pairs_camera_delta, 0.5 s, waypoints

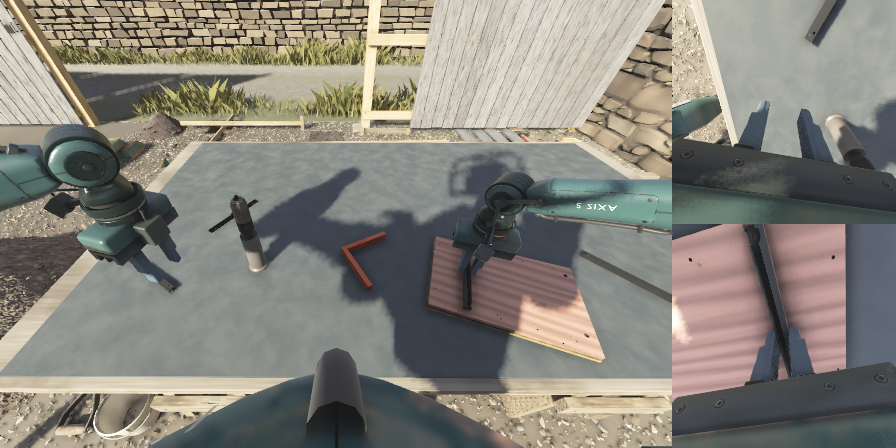R 303 100 577, 1 73 68, -94 -23 26, 13. L -303 72 441, 0 74 68, 26 -65 71, 34. Base. Head 0 43. Camera 505, 0 -73 -68

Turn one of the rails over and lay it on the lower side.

R: position x=+0 y=+6 z=+5 rotation rx=+0.0 ry=+0.2 rz=-0.1 grip=-13 | L: position x=+0 y=+0 z=+0 | base forward=+0 left=+0 turn_left=+0.0 | head pan=-0.1 tilt=+0.0
